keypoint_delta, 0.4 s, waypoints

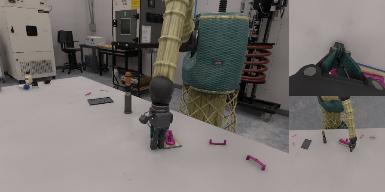R 63 412 637, -1 100 0, -31 -1 95, 0. Camera 429, 1 32 95, 100 -3 0

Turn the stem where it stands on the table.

R529501499508500496497501501
